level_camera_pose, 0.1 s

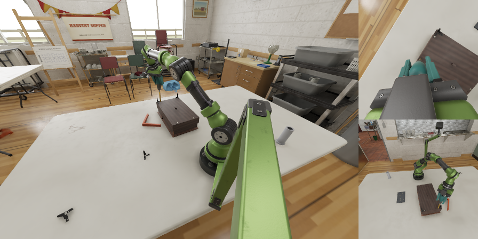R -143 313 849, 15 93 35, 93 -1 -38, 39. Camera 561, 0 60 80, 100 0 0
R464578462515593535593499462039

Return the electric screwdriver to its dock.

R464577462515592535593500462029
